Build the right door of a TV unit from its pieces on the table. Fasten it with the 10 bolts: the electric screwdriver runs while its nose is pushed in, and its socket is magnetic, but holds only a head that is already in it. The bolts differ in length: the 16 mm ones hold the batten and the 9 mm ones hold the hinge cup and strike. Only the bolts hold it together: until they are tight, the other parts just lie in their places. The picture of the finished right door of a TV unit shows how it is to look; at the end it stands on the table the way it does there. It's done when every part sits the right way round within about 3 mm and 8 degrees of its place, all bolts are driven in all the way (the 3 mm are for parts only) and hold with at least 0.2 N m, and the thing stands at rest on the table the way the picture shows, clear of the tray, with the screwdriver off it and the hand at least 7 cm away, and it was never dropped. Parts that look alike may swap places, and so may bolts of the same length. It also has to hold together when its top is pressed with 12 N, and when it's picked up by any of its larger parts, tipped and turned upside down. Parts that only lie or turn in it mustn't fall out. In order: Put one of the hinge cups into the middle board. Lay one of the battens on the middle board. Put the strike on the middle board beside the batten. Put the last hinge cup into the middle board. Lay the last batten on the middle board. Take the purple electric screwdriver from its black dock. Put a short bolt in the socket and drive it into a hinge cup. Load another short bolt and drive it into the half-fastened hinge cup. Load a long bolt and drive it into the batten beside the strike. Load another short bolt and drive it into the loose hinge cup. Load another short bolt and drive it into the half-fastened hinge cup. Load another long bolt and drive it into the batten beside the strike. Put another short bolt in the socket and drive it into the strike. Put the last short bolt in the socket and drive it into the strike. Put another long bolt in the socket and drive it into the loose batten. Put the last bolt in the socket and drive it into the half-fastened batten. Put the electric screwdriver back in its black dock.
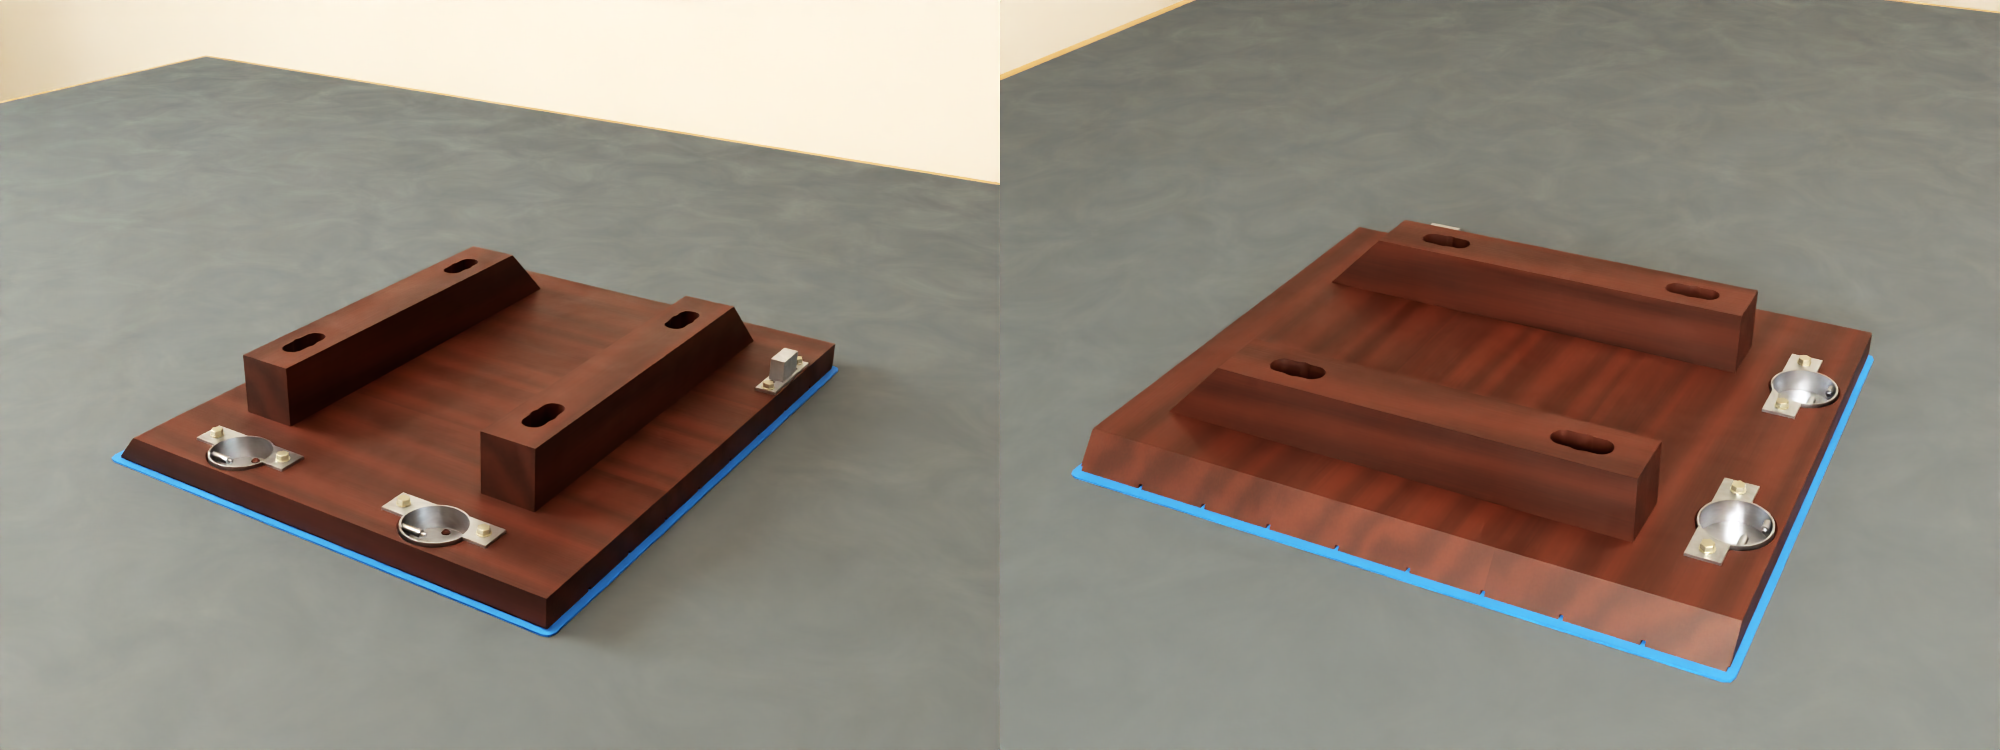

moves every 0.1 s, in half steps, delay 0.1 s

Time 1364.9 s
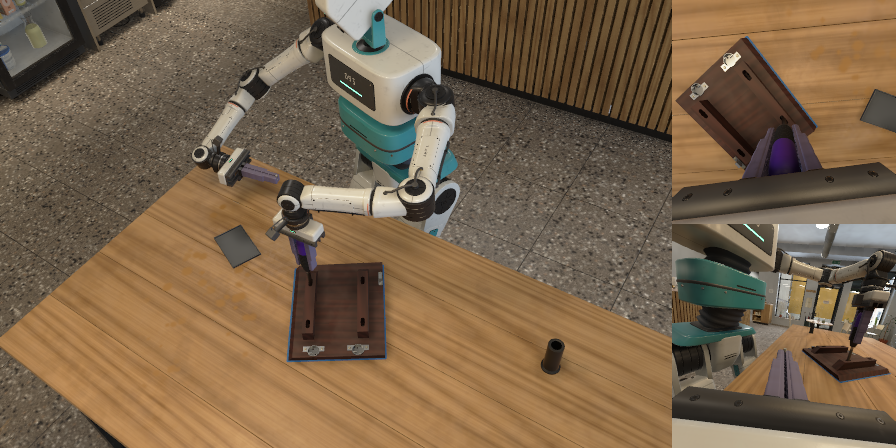C547 R420835610591506460460500408002e402802690 L446837525500600500415500552031e519767511

hold
L500510500
hold
hold
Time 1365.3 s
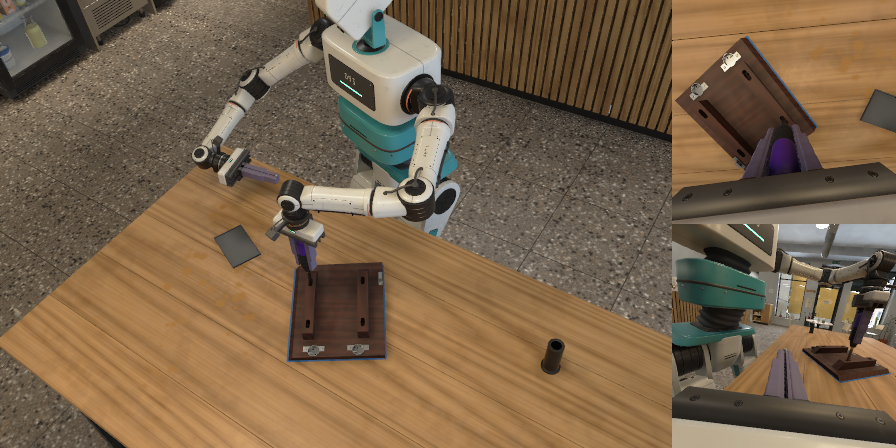C547 R420835610591506460460500408002e402802690 L446837525500600500415500552031e519767511

hold
hold
hold
hold
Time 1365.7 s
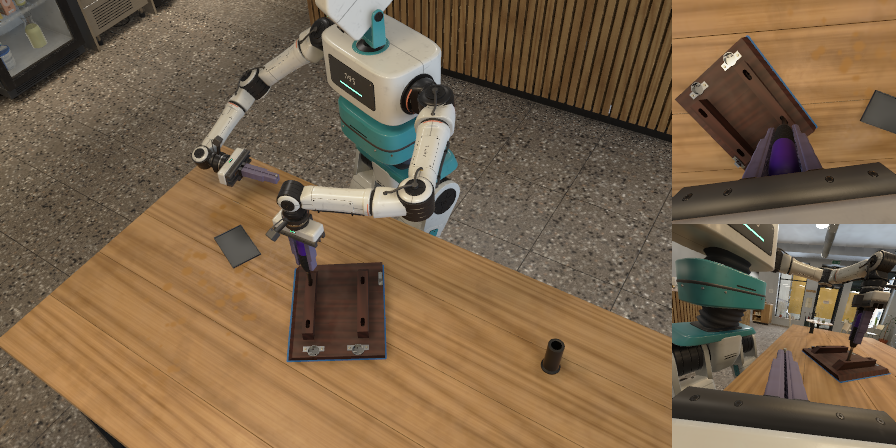C547 R420835610591506460460500408002e402802690 L446837525500600500415500552031e519767511

hold
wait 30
L500508500
L500496500
L500478500
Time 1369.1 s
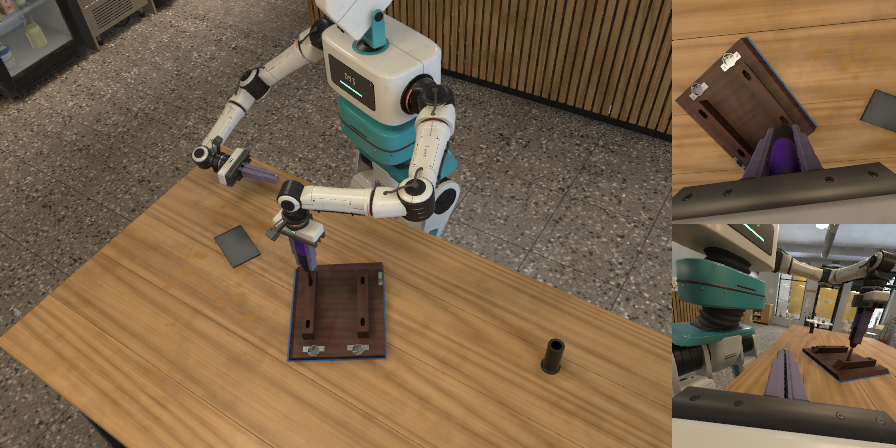C547 R420835610591506460460500408002e402802690 L446837525500600500415500552031e519767511

L500458500
L500434502
L493438529
L485450560
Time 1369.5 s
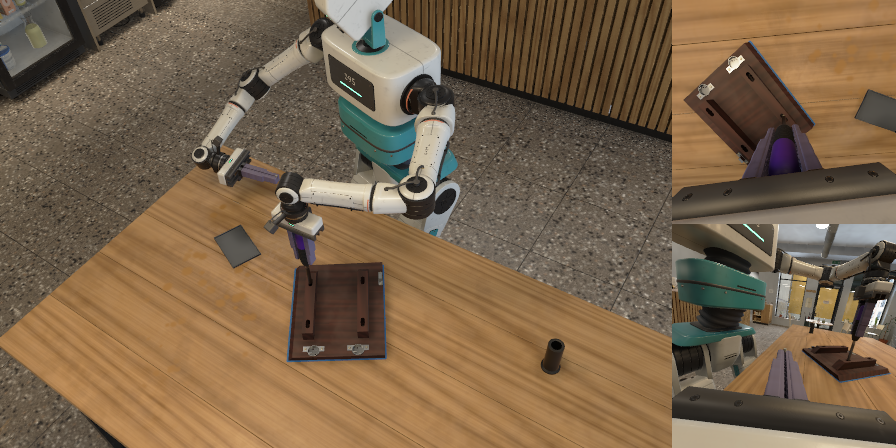C547 R420835610591506460460500408002e402802690 L446829525499600500415500553031e520764511

R500500500 L476460581
L473466588
L472472590
L470476589
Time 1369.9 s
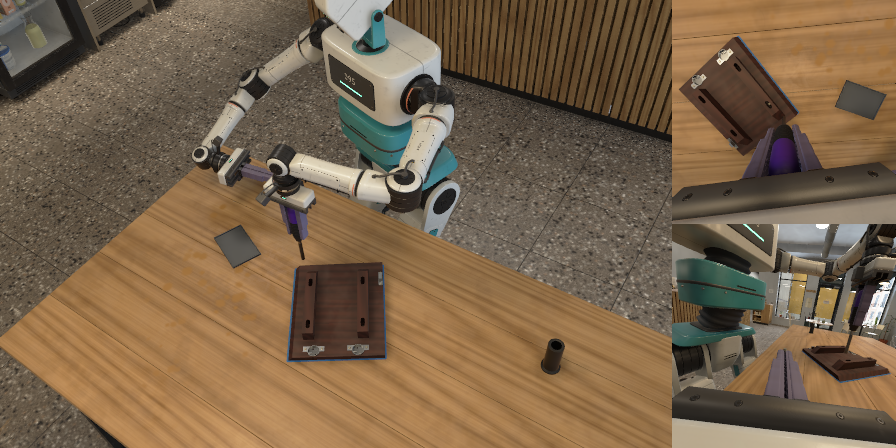C547 R420835610591506460460500408002e402802690 L441820541500600500415500553031e511760514

L470474589
L472472592
L471470594
L471468594
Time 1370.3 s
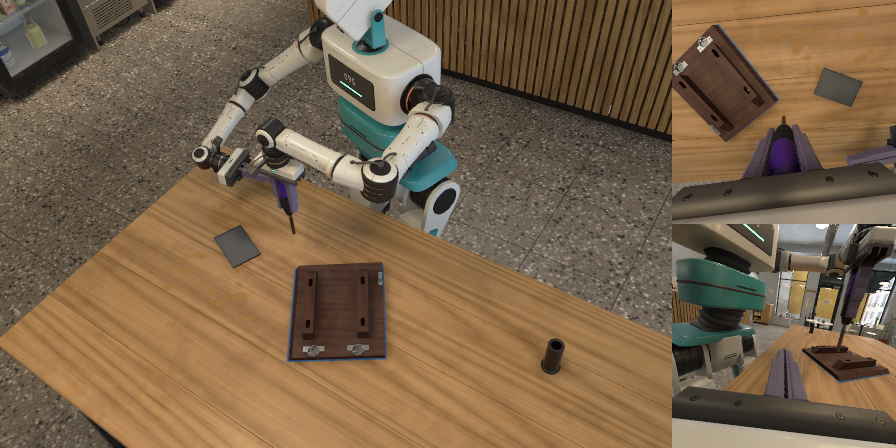C547 R420835610591506460460500408002e402802690 L434814561500600500415500552031e497758521

L474468592
L475470593
L475472595
L475476595
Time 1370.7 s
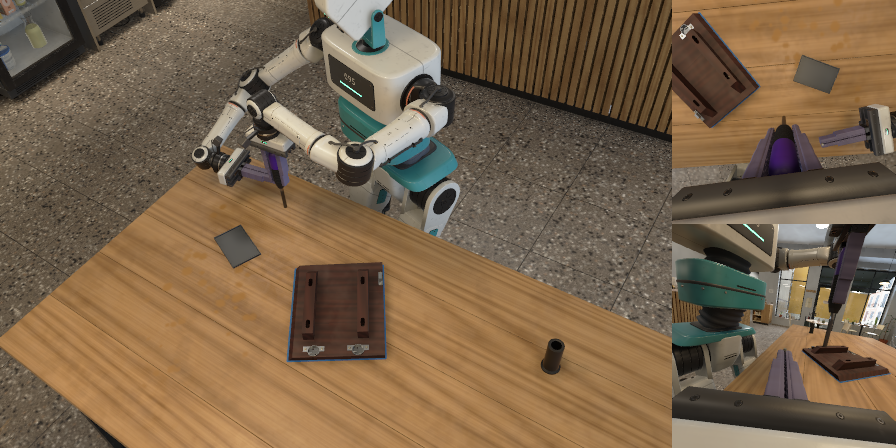C547 R420835610591506460460500408002e402802690 L428808582500600500415500552031e483753532

L476478589
L478480583
L479490569
L483502553
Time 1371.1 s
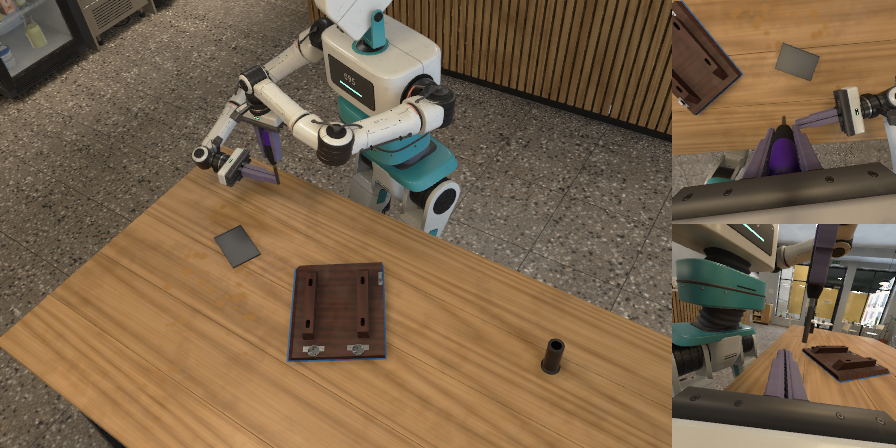C547 R420835610591506460460500408002e402802690 L423803601500600500415500552031e473749547

L489506530
L495502511
hold
hold
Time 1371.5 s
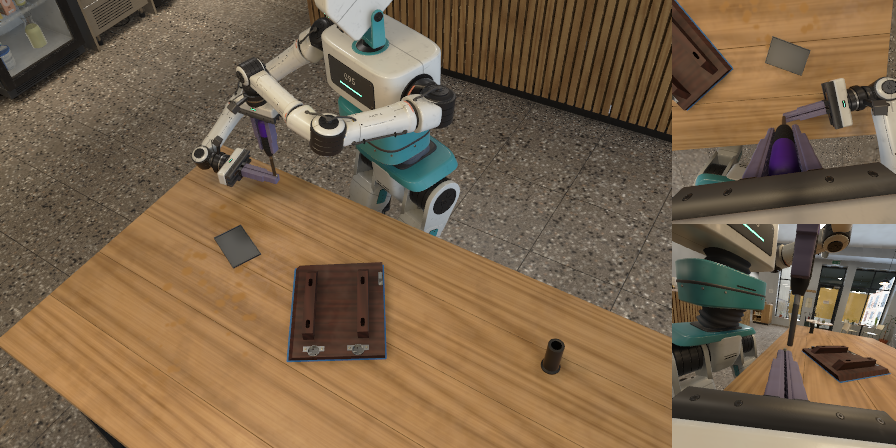C547 R420835610591506460460500408002e402802690 L420804609500600500415500552031e469749553

hold
hold
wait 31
L501502504
L504504509
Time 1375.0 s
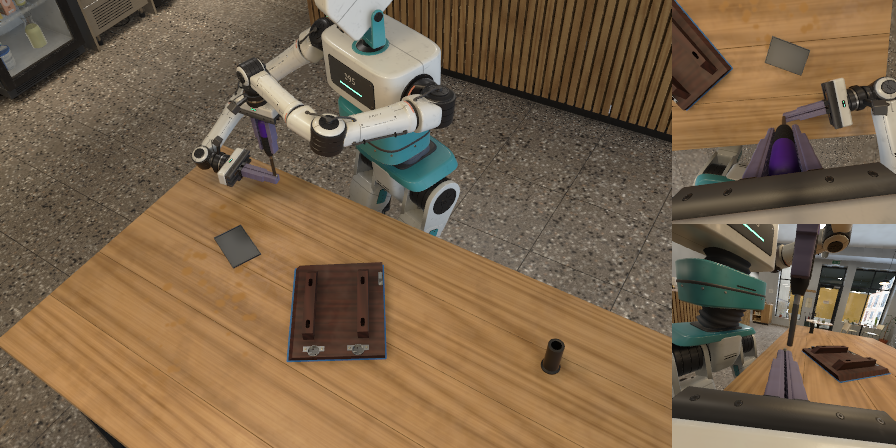C547 R420835610591506460460500408002e402802690 L420804609500600500415500552031e469749553

L504506509
L503506505
L502508500
L500508500
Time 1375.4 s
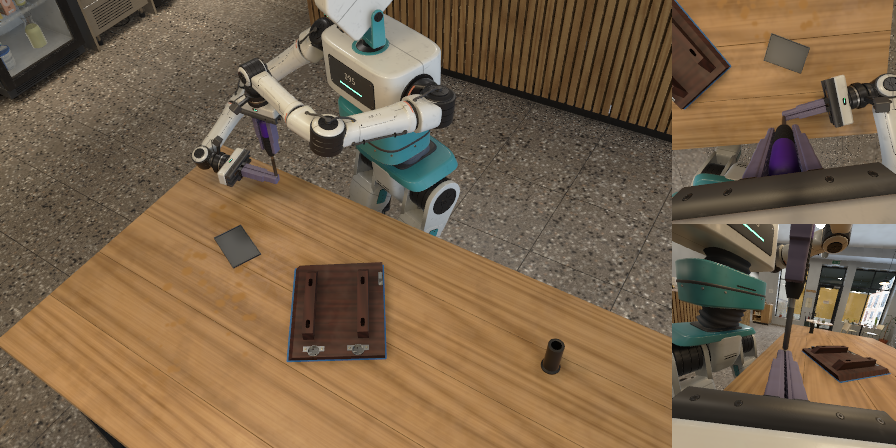C547 R420835610591506460460500408002e402802690 L421805611500600500415500553031e469750554

L500508500
L502510500
L500512500
L500512500
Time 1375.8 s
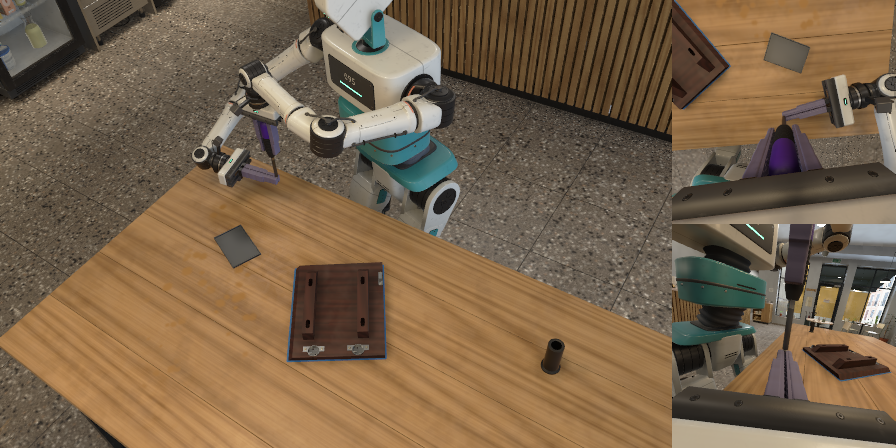C547 R420836610591507460460500408002e402802690 L421807611499600500415500553031e469751553

L500510500
hold
hold
hold
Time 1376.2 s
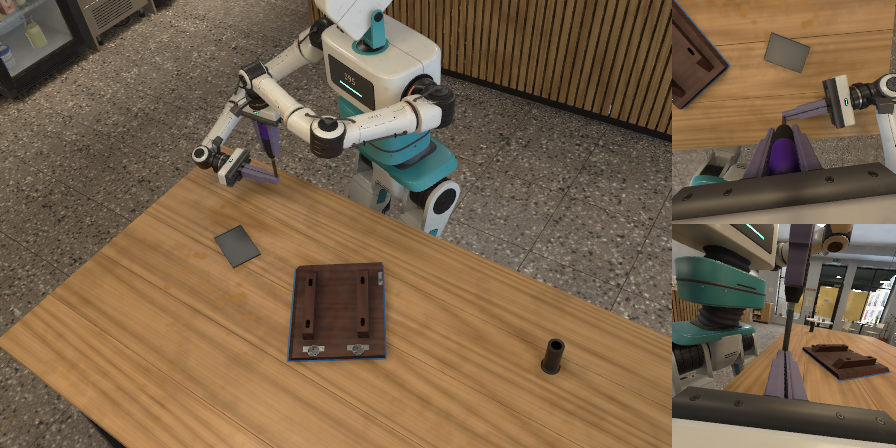C547 R420835610591507460460500408002e402802691 L421807611499600500415500552031e469751553

hold
hold
L500502500
L500496500
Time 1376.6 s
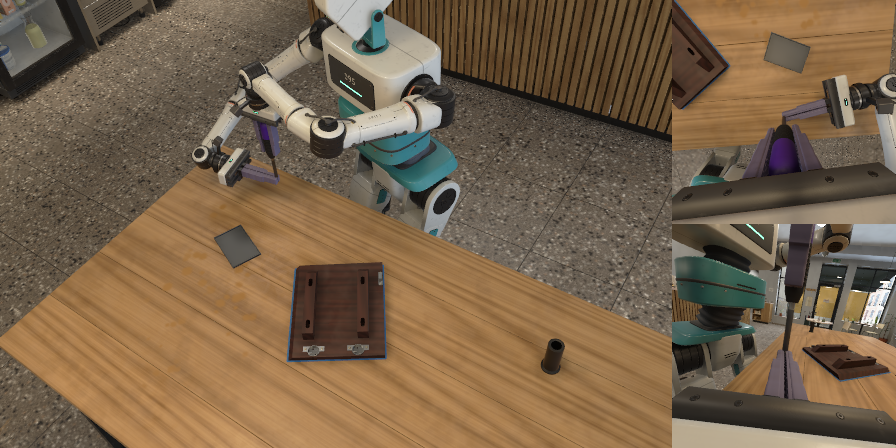C547 R420835610591507460460500408002e402802691 L421807611499600500415499552031e469751553

hold
hold
L500502500
hold
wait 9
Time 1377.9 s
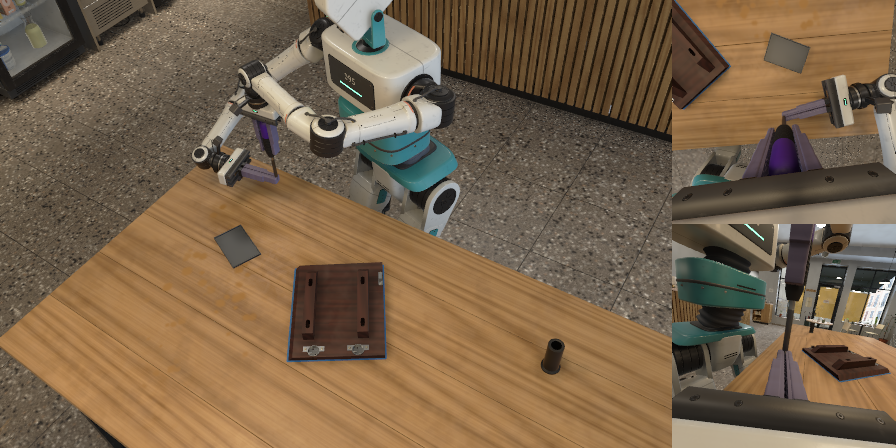C547 R420835610591507460460500408002e402802690 L420806611500600500415500552031e469751554

hold
hold
hold
hold
hold
hold
R500498500498500500515
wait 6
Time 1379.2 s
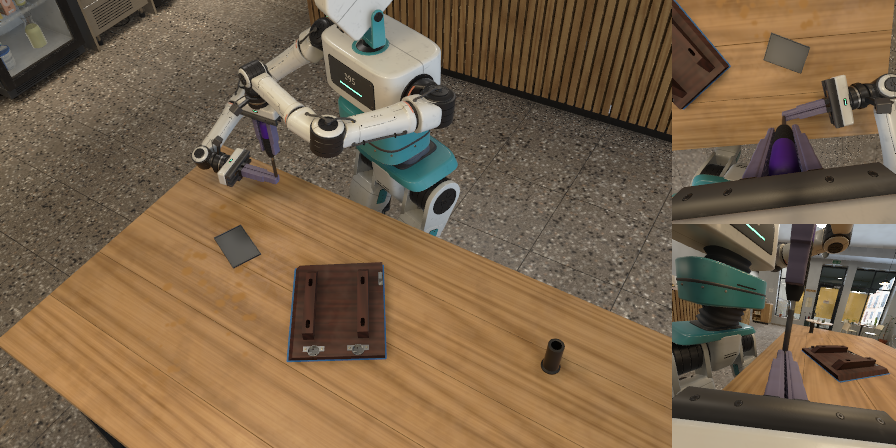C547 R420835610591507460460499408002e402802690 L420806611500600500415500552031e469751554

hold
R500502502 L500494502
R486500509 L500476500
R470496515 L501458494
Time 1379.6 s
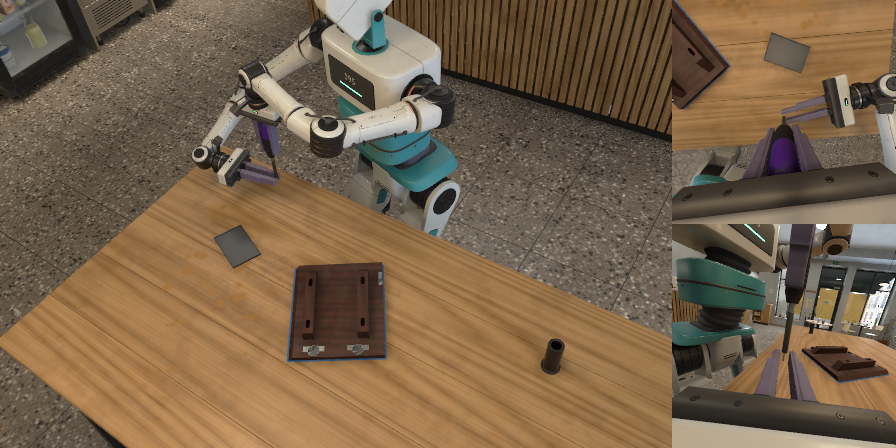C547 R419835610591506460460499408017e402802690 L421806611500600500415500552031e469750554

R461494517 L506466468
R463496516 L511488439
R475496508 L516502415
L519508406
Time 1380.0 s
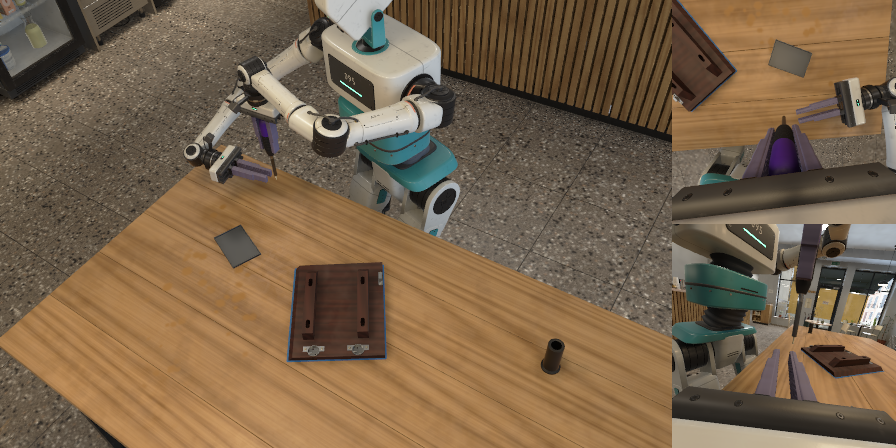C547 R412834613591506460460499409017e401801688 L422801604499600500415499553031e472748549

L520510402
L518510401
L519510406
L520512410
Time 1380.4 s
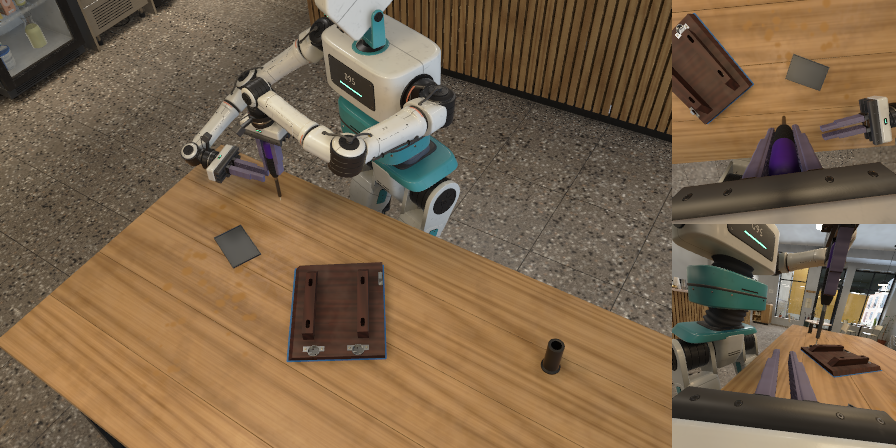C547 R411833614591506460460499408017e401800687 L426803582499600500415499552031e482751534

L518514408
L517516403
L518516401
L518514401
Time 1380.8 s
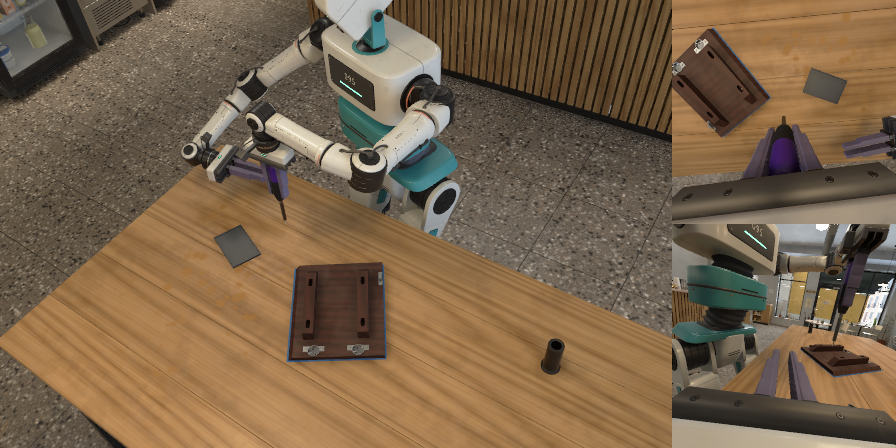C547 R411833614591506460460499408017e401800687 L430807562500600500415499553031e494754523

L517510403
L517510403
L518510401
L520512400
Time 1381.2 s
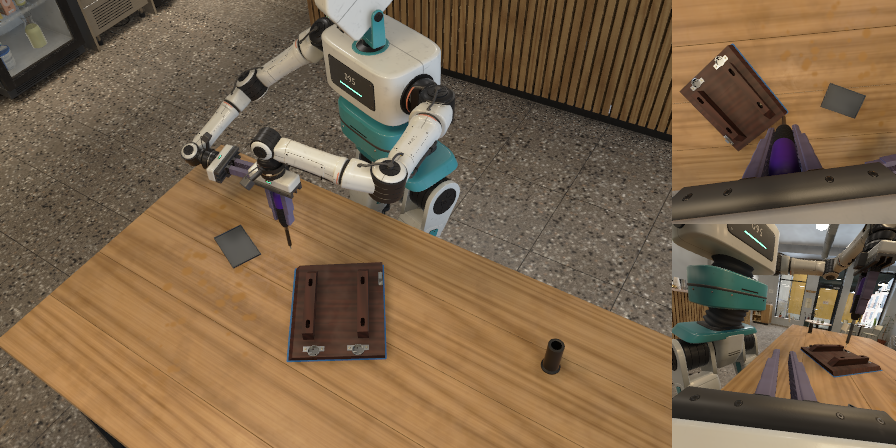C547 R411833614591506460460499408017e401800687 L435810540500600500415499553031e505757516

L520512400
L518512401
L517510403
L521510406
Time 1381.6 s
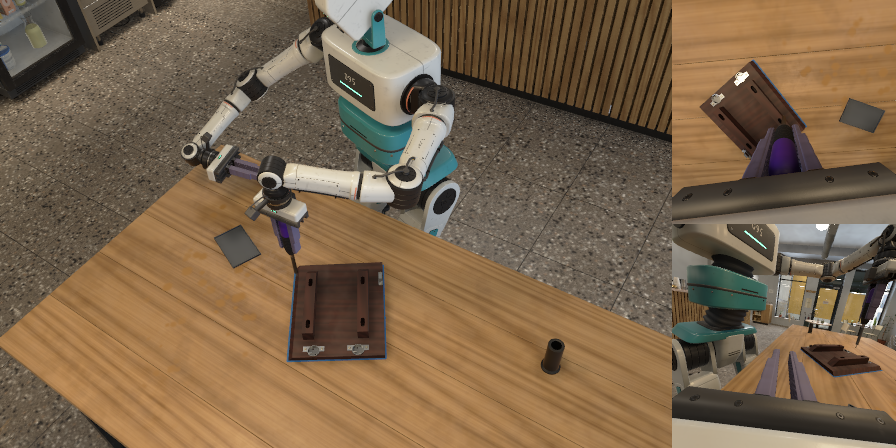C547 R411833614591506460460499408017e401800687 L439813518500600501415500553031e513758513

L521512406
L518514408
L514524427
L509536453
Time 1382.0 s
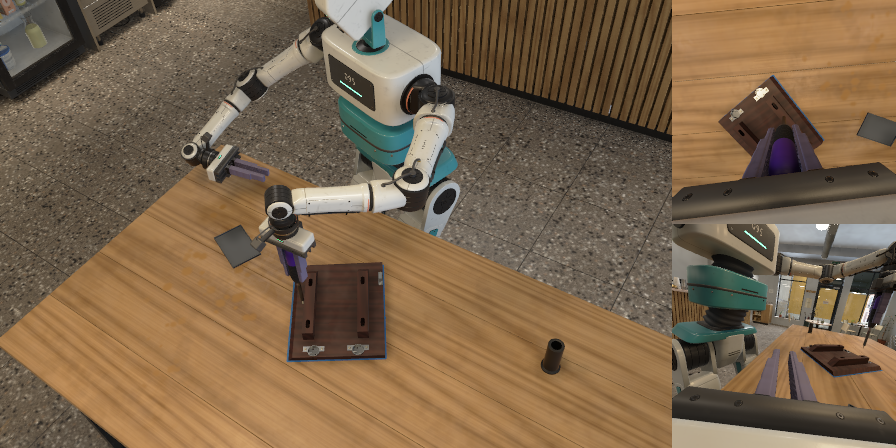C547 R411833614591506460460499408017e401800687 L444816497500600501415499553031e516759512

L503542478
L499540494
L498524500
L498506501
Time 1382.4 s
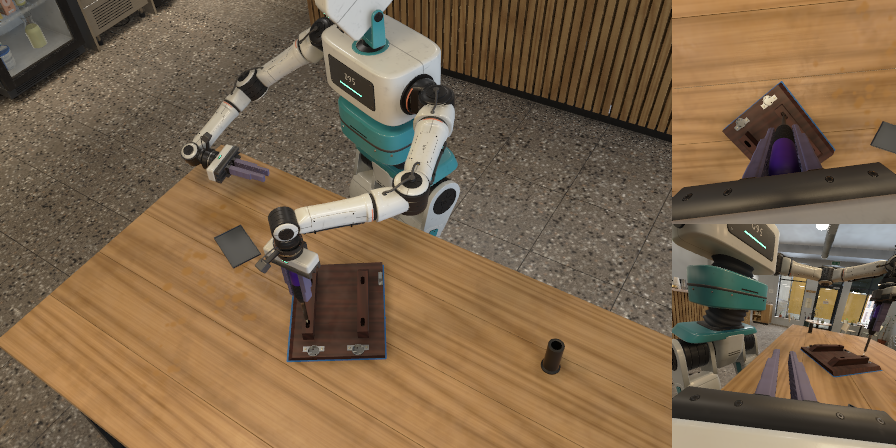C547 R411833614591506460460499408017e401800687 L445826490500600500415500553031e516763512

L500498502
hold
hold
hold
hold
hold
L500498500
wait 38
L500500500
L501504502
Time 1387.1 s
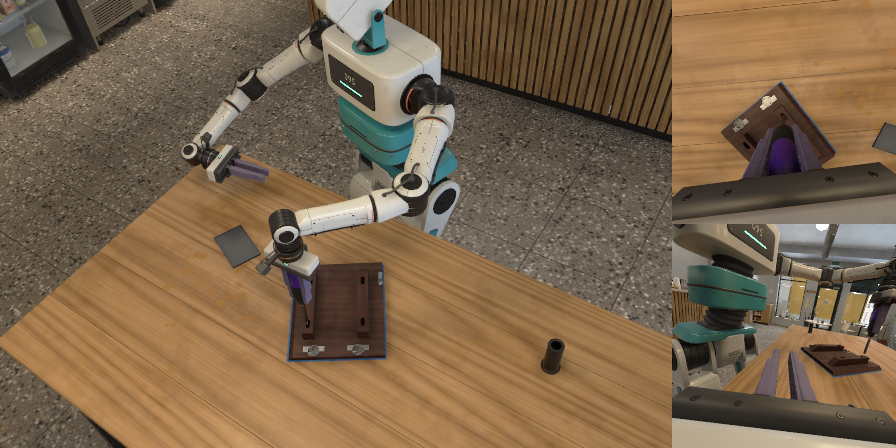C547 R411833614591506460460499408017e401800687 L445826490500600500415500553031e516763512

L501510502
L500516502
L498516501
L498512501
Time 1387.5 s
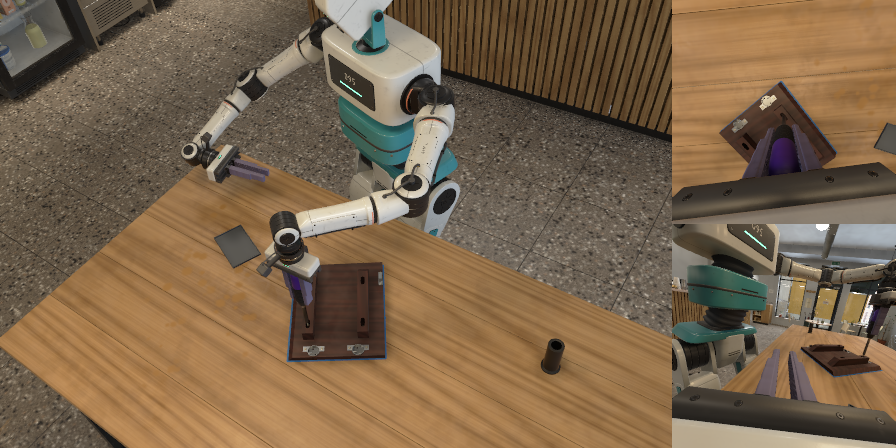C547 R411833614591506460460499408017e401800687 L445829490500600500415500553031e516764512

L500508500
L502506500
L502506500
L502508500
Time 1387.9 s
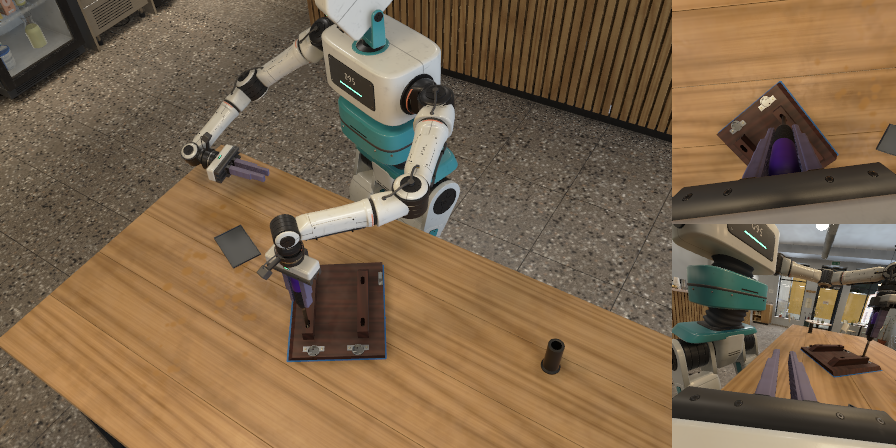C547 R411833614591506460460499408017e401800687 L445831491500600500415500553031e516765512

hold
L502510499
hold
L502510500
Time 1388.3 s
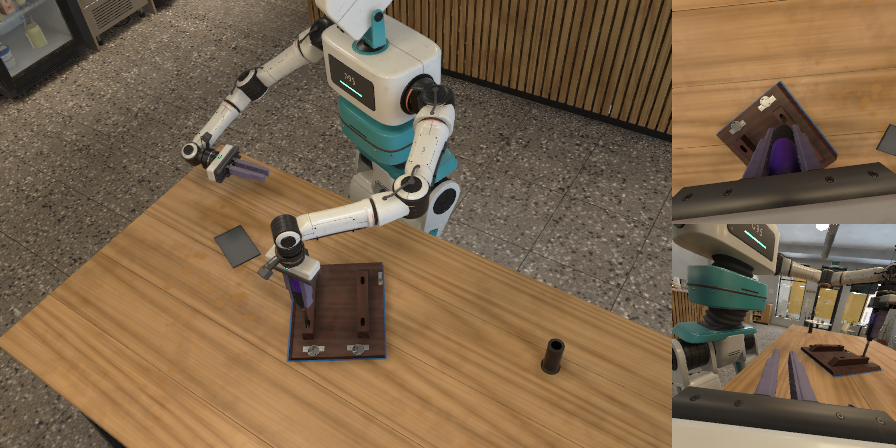C547 R411833614591506460460499408017e401800687 L445832490499600500415500553031e516765512

hold
L500502500
L500500500
hold
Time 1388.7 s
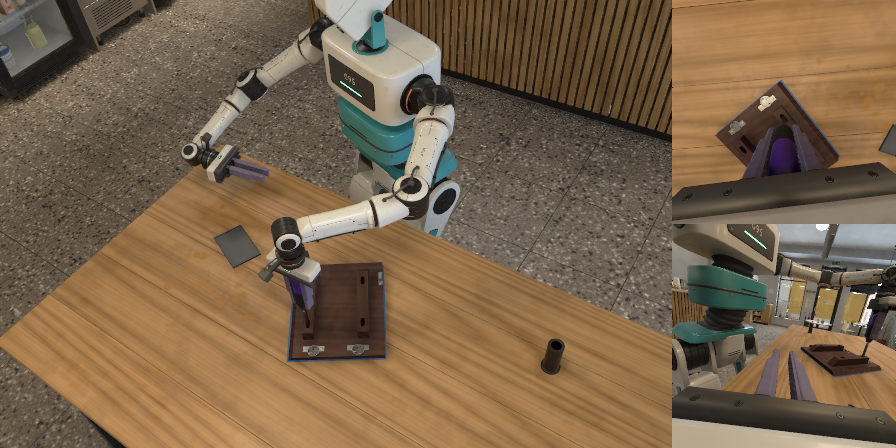C547 R411833614591506460460499408017e401800687 L445834491500600500415500553031e516766512

hold
hold
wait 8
L500500500
L500504500
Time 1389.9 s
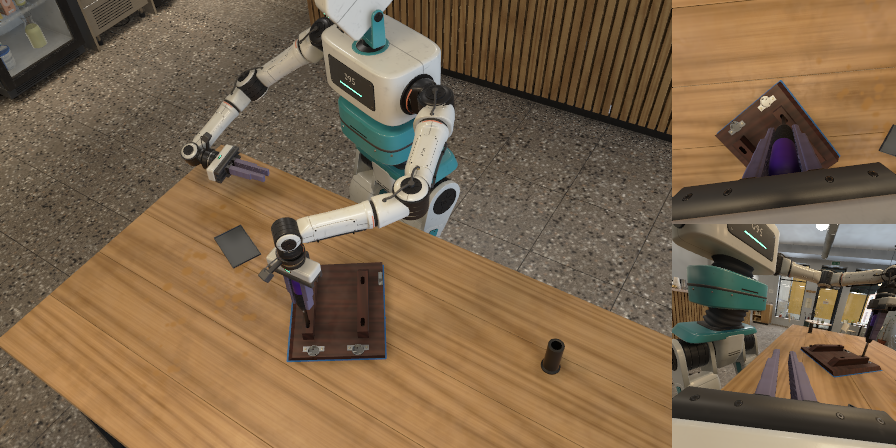C547 R411833614591506460460499408017e401800687 L445834490500600500415500553031e516766512

L500508500
L500508500
L500506500
L500506502
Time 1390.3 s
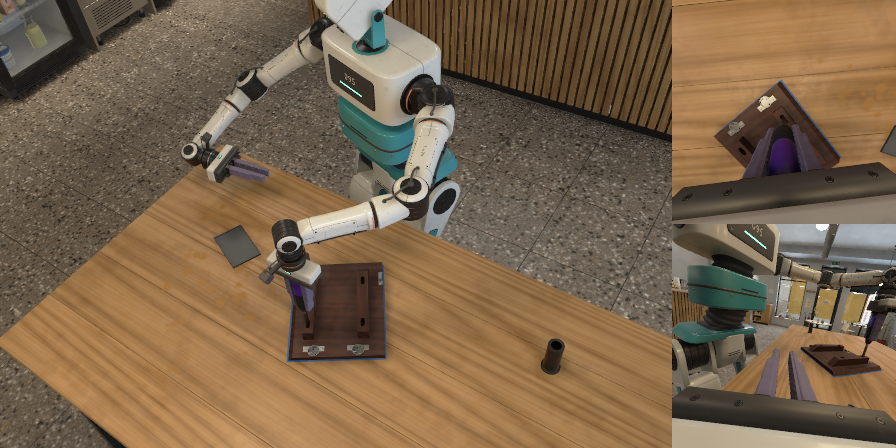C547 R411833614591506460460499408017e401800687 L445835490500600500415500553031e516767512

L501508502
L501510502
L500512500
hold
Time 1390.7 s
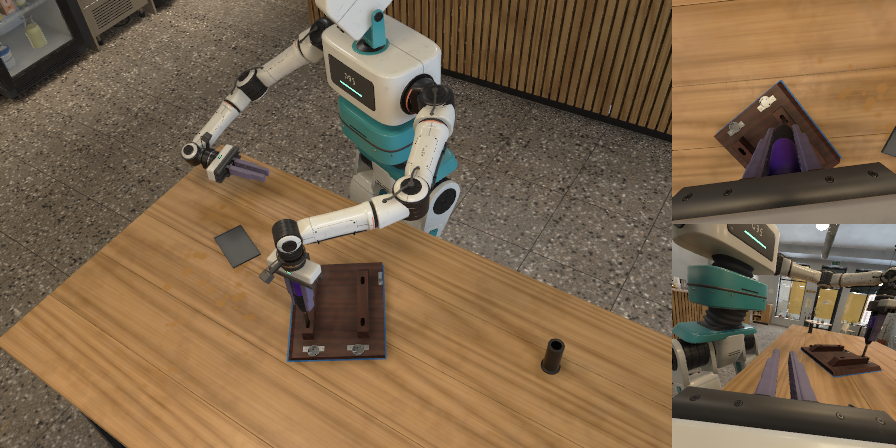C547 R411833614591506460460499408017e401800687 L445835491500600499415500552031e516767512

hold
hold
L500510502
hold
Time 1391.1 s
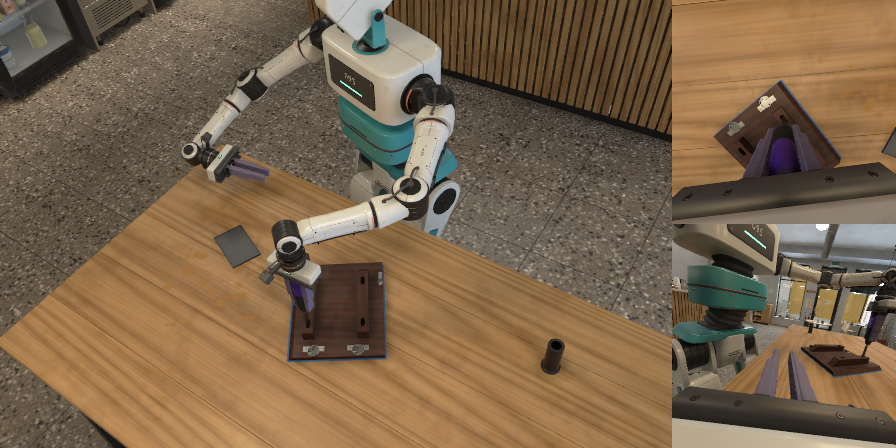C547 R411833614591506460460499408017e401800687 L445836491500600500415500553031e516767512

hold
L498508500
hold
L498510500
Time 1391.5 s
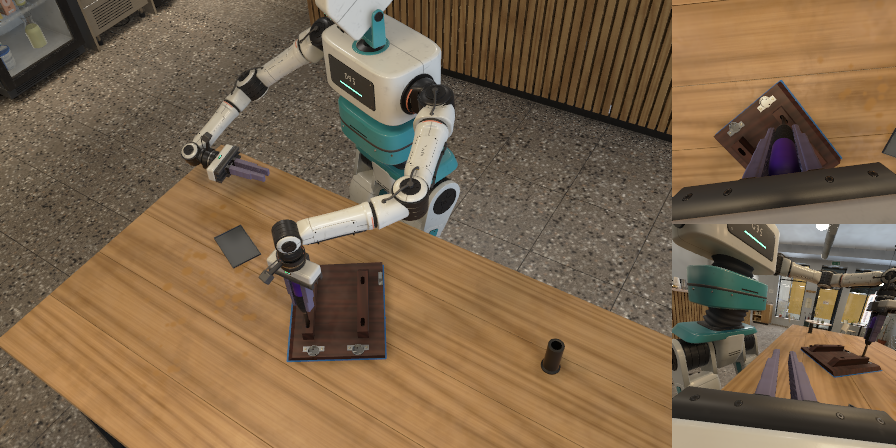C547 R411833614591506460460499408017e401800687 L445836491500600500415501552031e516767512

hold
hold
hold
L500510500
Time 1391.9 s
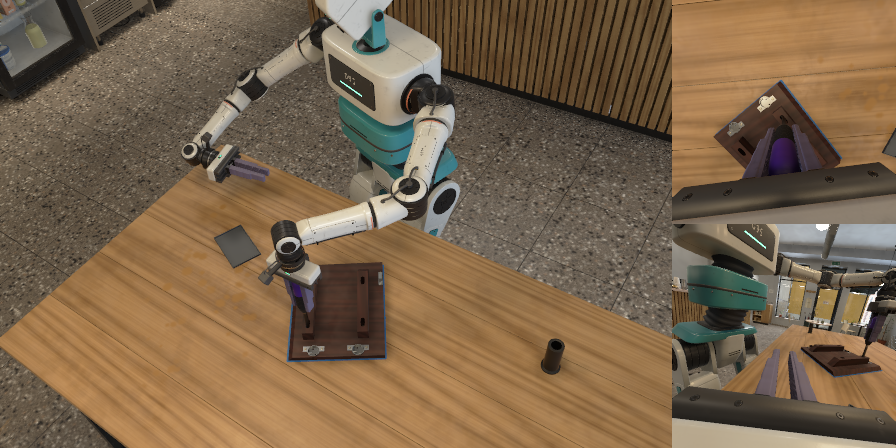C547 R411833614591506460460499408017e401800687 L445836491501600500415501552031e515767512

hold
L502510500
hold
hold
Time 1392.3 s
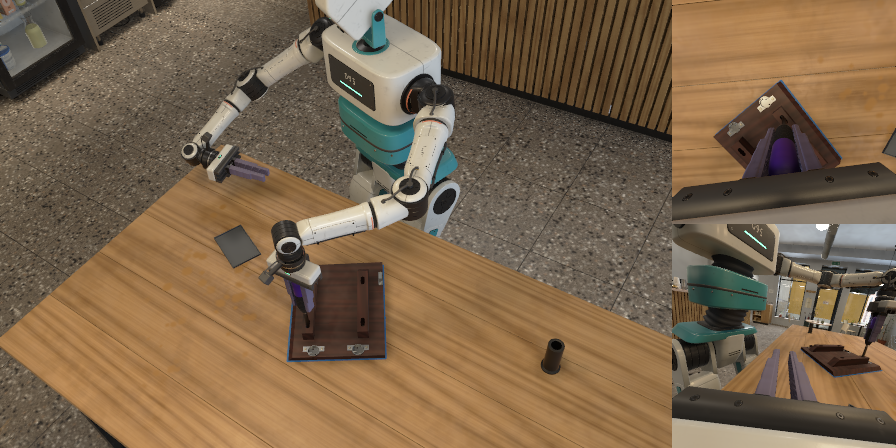C547 R411833614591506460460499408017e401800687 L445836491500600500415501553031e516767512

L500510500
hold
hold
L502510500
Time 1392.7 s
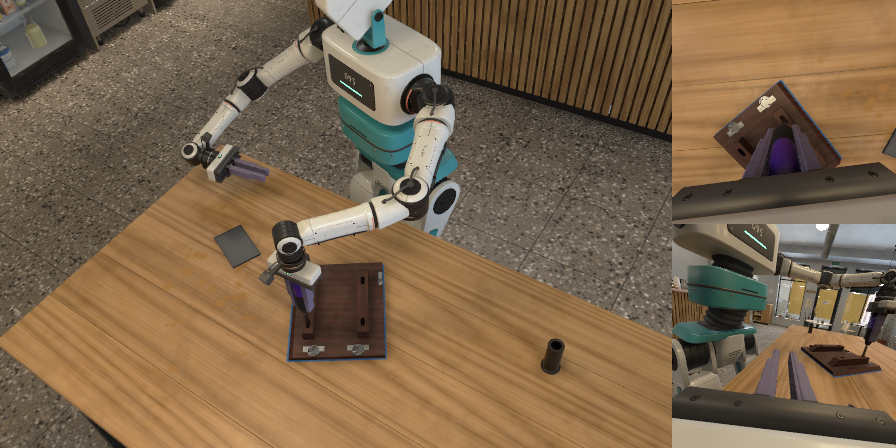C547 R411833614591506460460499408017e401800687 L445836491500600500415500552031e516767512

hold
L500510500
hold
L500510500
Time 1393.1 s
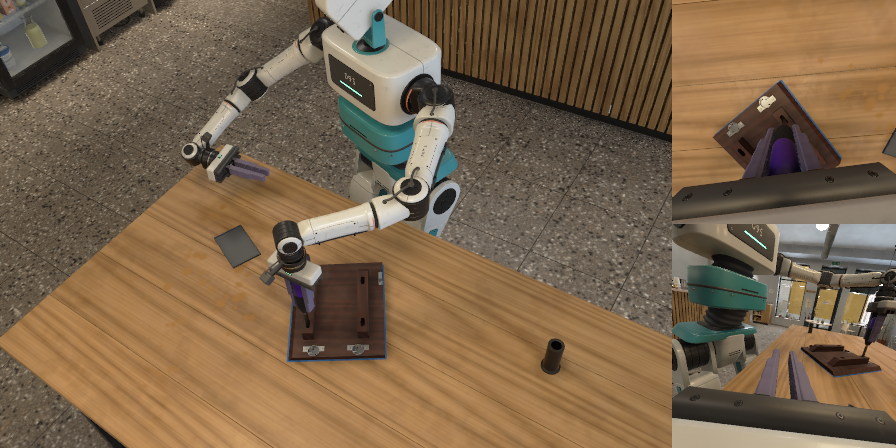C547 R411833614591506460460499408017e401800687 L445837491500600500415500552031e516767512

hold
L500510498
L500512500
hold
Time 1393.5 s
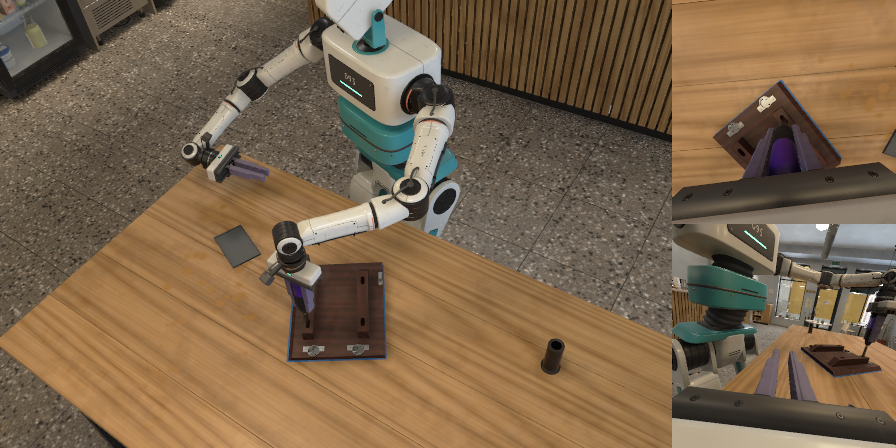C547 R411833614591506460460499408017e401800687 L445837490500600500415500553031e516768512

hold
L500512500
hold
hold
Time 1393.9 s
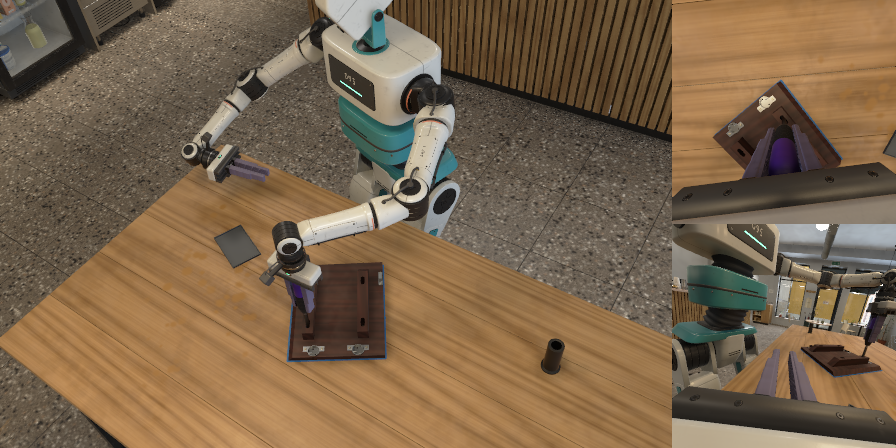C547 R411833614591506460460499408017e401800687 L445837491500600500415500553031e516768512

hold
hold
hold
L500512500
